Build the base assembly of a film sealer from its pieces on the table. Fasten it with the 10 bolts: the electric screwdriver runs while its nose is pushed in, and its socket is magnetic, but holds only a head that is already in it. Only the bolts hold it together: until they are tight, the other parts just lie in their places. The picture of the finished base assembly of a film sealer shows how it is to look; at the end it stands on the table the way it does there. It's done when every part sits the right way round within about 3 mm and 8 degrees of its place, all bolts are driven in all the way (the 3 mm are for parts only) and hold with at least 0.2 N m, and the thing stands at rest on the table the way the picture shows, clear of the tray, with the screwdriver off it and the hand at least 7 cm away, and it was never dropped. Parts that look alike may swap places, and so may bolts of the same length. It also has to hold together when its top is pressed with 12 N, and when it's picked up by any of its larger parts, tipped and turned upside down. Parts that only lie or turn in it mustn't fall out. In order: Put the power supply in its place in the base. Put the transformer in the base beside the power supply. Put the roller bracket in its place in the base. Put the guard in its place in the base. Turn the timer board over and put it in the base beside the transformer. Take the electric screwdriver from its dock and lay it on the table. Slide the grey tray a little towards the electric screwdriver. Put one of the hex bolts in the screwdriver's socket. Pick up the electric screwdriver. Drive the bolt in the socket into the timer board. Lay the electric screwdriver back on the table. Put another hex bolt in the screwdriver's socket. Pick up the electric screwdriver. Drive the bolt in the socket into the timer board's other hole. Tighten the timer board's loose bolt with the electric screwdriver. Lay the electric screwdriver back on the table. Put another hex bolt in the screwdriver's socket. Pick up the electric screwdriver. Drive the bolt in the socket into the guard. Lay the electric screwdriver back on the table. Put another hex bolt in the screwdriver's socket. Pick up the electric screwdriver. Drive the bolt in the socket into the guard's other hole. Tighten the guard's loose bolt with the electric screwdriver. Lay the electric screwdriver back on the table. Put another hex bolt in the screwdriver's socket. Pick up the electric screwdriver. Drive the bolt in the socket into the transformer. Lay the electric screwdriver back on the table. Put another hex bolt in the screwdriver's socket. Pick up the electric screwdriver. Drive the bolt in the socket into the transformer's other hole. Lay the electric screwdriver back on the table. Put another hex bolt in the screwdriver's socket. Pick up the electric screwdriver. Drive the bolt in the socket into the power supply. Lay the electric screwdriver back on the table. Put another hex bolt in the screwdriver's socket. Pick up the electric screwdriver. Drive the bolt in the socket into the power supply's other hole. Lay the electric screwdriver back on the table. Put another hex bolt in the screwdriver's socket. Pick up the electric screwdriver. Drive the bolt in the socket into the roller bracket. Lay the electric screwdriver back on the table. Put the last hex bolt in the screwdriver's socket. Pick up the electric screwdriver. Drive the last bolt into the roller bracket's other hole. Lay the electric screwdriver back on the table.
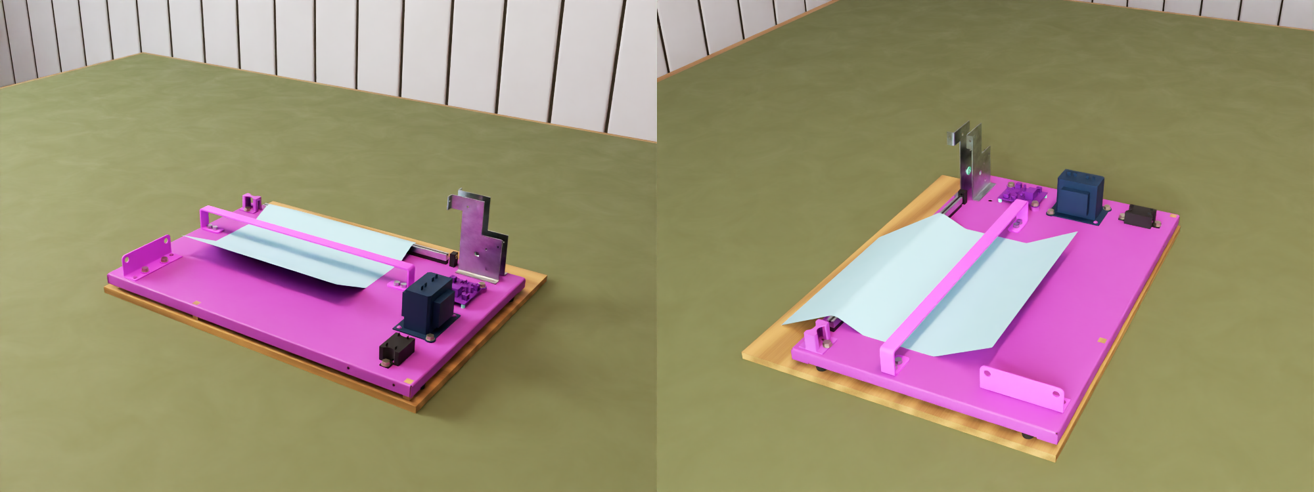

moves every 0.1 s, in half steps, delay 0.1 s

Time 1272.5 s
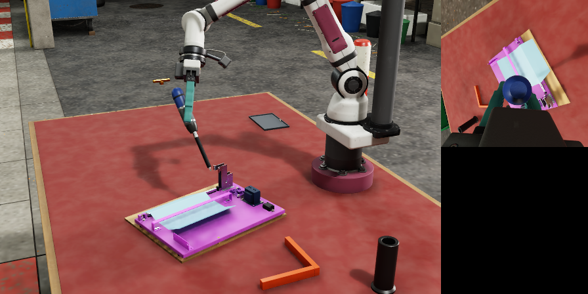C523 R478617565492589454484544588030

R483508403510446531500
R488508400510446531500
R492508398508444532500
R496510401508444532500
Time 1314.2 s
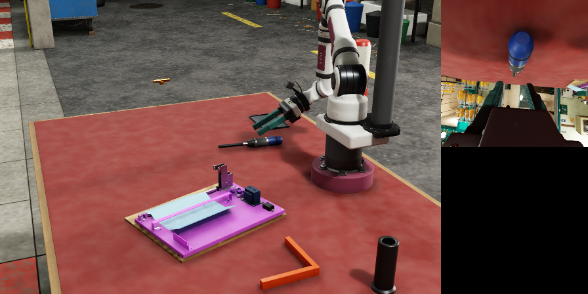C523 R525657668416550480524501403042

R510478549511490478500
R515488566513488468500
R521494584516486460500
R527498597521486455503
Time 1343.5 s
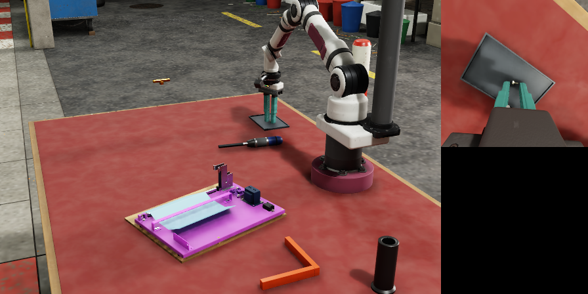C523 R541670720500600500575500434017

R500480500500524500500
R500478500500534500500
R502480500500544500500
R502484500500552500500
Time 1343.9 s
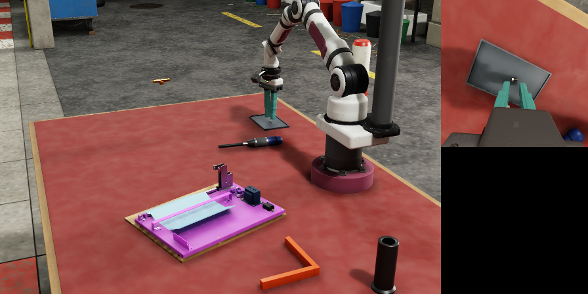C523 R541666720500600500558500418017

R502488498500558500500
R502490498500562500503
R504492499500564500500
R504494499500562500497
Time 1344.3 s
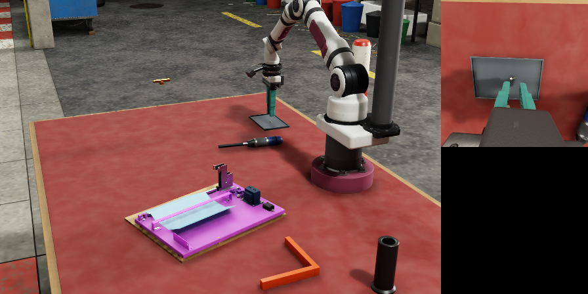C523 R542664720500600500517500401019

R504494499500562500500
R504496499500562500497
R504500499500562500497
R504504501500564500500
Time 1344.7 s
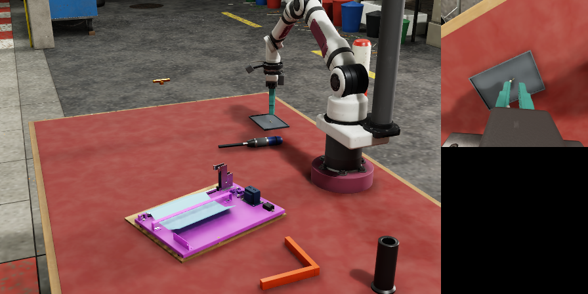C523 R542663720500600500471500404014

R502508500500562500500
R502510498500560500500
R502512498500554498500
R502514498500544498500
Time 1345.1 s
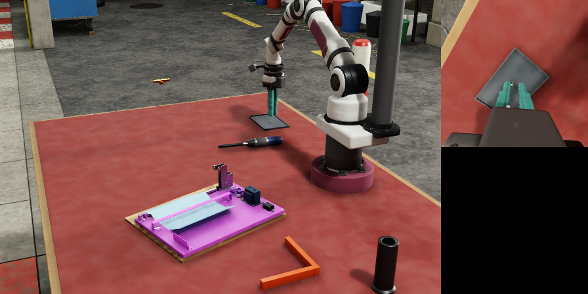C523 R543665720500600500433500426011

R500516500500532500500
R500514500500522500500
R500512502500512500500
R500508502
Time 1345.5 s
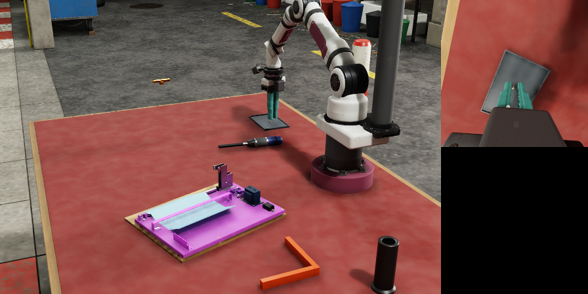C523 R543668720500600500421500439011

R500504500500502500503
hold
hold
hold
R500500500502500500503
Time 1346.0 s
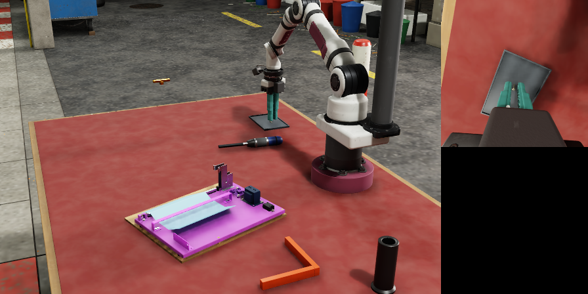C523 R543669720500600500420500439011

R500500500500500500503
R500500500500500500497
hold
hold
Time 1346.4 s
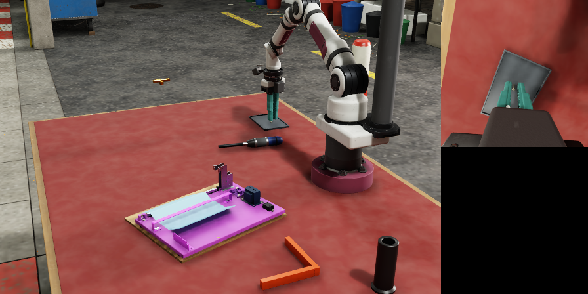C523 R543669720500600500420500439011

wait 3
R500500500500500500503
hold
hold
R500500500500500500497
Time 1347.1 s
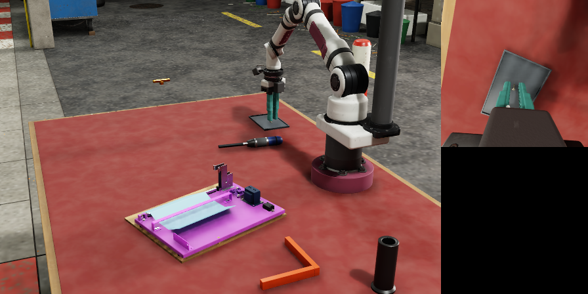C523 R543669720500600500420500439014

hold
hold
hold
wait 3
R500504500500500500503
